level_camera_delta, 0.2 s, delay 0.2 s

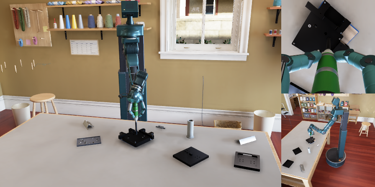R -47 626 1519, 1 100 -3, 64 2 76, 24, tips 0 -21 150, 17 10 150, -18 10 150. Base. Camera 1548, -1 30 95, 100 3 0

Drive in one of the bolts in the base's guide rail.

R500507500500500500485t500519490i472489483m528487481 B500500500
